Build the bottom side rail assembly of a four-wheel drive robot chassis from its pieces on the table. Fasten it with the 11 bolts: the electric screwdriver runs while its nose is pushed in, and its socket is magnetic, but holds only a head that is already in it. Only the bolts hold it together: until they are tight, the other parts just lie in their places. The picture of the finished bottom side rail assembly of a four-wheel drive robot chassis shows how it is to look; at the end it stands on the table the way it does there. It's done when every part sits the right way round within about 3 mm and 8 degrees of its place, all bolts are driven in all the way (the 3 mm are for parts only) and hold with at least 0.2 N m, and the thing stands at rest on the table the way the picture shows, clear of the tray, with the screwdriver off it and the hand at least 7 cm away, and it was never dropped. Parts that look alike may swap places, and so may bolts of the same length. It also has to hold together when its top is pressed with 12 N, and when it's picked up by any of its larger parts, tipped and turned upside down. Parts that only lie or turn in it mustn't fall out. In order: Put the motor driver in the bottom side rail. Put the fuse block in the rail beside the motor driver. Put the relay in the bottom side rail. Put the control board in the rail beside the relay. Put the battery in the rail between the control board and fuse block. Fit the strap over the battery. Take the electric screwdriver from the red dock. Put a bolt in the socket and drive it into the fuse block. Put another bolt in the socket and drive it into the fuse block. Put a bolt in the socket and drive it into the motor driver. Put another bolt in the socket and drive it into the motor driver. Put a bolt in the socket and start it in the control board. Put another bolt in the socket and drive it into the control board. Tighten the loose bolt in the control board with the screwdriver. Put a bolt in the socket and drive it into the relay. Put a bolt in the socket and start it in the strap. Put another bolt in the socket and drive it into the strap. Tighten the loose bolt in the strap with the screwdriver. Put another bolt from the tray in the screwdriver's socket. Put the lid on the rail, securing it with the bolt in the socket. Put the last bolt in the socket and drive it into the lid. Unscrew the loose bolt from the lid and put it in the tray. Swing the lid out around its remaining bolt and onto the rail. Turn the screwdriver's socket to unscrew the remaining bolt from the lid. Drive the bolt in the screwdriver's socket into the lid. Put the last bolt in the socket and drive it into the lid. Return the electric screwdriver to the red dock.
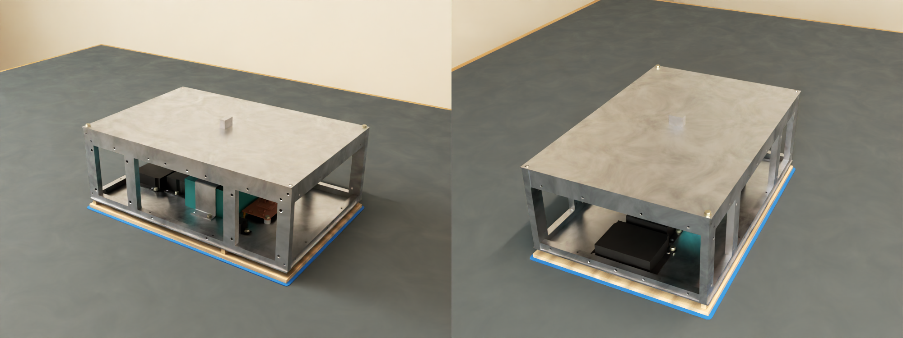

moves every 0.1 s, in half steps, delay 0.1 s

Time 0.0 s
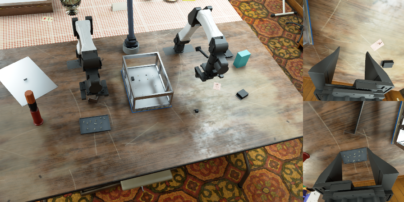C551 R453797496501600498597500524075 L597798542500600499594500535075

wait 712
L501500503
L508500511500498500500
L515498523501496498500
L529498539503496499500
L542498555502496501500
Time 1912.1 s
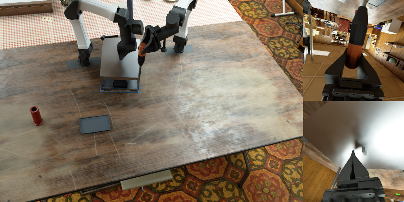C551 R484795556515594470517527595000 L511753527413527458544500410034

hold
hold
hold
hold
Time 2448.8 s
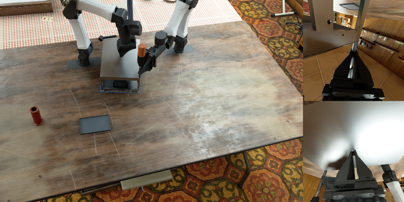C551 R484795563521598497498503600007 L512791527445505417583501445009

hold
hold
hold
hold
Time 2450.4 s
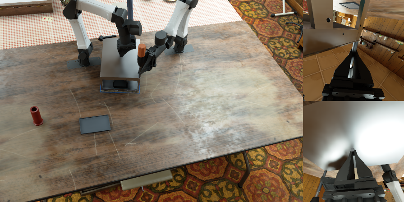C551 R484795563521598497498503600007 L512791527445504417583501445009

hold
hold
hold
hold
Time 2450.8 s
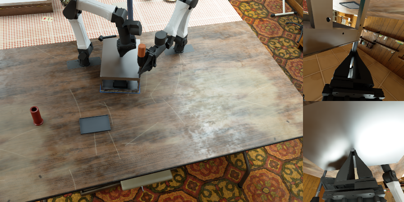C551 R484795563521598497498503600007 L512791527445504417583501445009

hold
hold
hold
hold
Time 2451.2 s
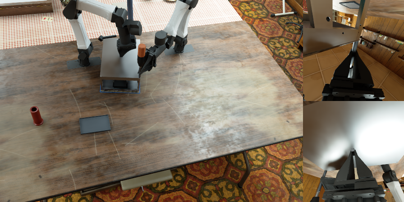C551 R484795563521598497498503600007 L512791527445504417583501445009

hold
hold
L497478496
R513488500500500491500 L496470496492500507500
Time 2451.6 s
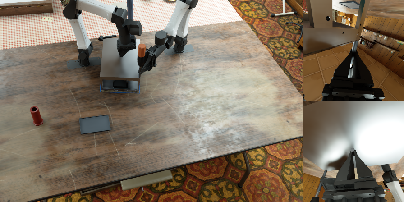C551 R484795563521598497498503600007 L511790527445504417583501445009

R515484501 L496462496488500510500
L496460494
hold
hold
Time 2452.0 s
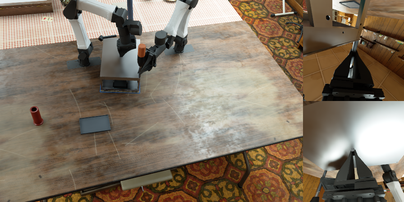C551 R484795563521598497498503600007 L511790527445504417583501445009

hold
hold
hold
hold
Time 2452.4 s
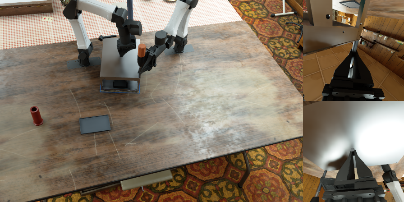C551 R484795563521598497498503600007 L511790527445504417583501445009

hold
hold
L496464496
R513486500 L496460496
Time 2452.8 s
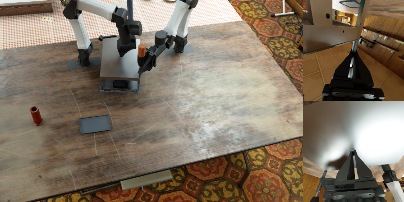C551 R484795563521598497498503600007 L511790527445503417583501445009

R515482501 L496450496486500511500
L496446496483500512500
L496448496
hold
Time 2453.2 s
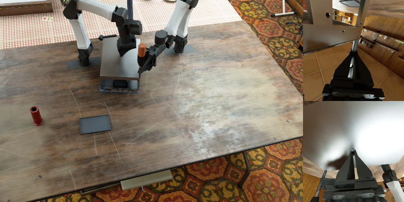C551 R484794563520598497498503600007 L511789527445503417583501445009

hold
hold
hold
hold
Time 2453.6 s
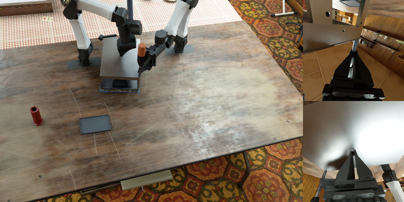C551 R484794563520598498499503600007 L511789527445503417583501445009

hold
hold
hold
R517486497
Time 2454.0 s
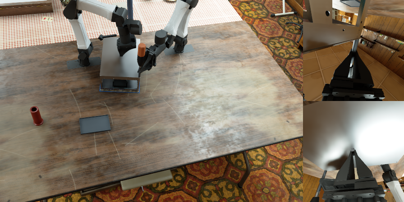C551 R484794563520598498499502600007 L511789527445503417583502445009

R515484496 L498450495
R515482496 L498448495
R517482497
hold
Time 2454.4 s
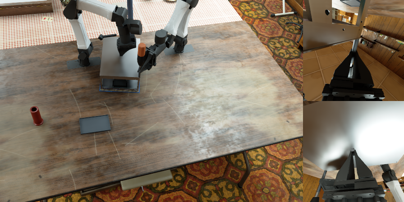C551 R484794563520598498498502600007 L511788527445503417583502445009

hold
hold
hold
hold
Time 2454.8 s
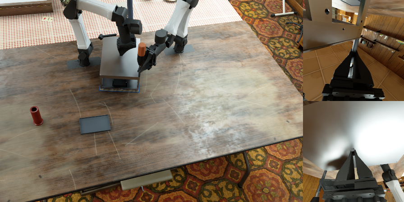C551 R484793563520598498499502600007 L511788527445502417583502445009

hold
hold
hold
hold
